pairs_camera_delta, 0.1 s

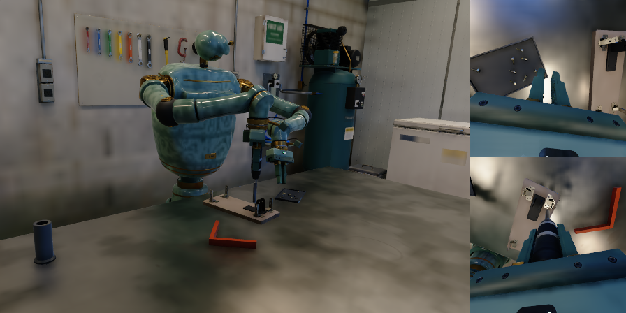R 68 29 1129, -4 98 21, -5 21 -98, 33. L 183 94 1367, 3 97 -24, -79 -13 -60, 13. Base. Camera 447, 4 -98 -21

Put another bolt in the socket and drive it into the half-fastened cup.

R: position x=+0 y=+9 z=+3 rotation rx=-0.2 ry=+0.0 rz=-0.2 grip=-33 | L: position x=+27 y=+3 z=+15 rotation rx=+14.4 ry=-7.4 rz=+2.8 grip=-5 | base forward=+0 left=+0 turn_left=+0.0
